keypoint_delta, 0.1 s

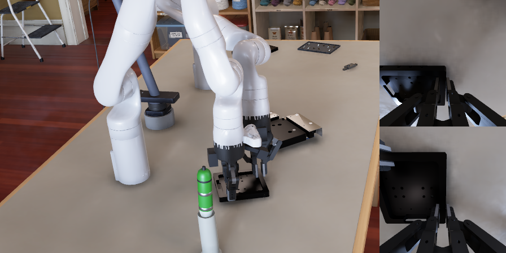R 11 815 1261, -5 100 0, 10 0 -100, 11. L 94 817 1360, -2 96 -27, 99 5 10, 12. Camera 851, -5 44 90, 99 12 0

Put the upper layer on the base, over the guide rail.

R501490501500500489498500511 L501489501487499499510501501
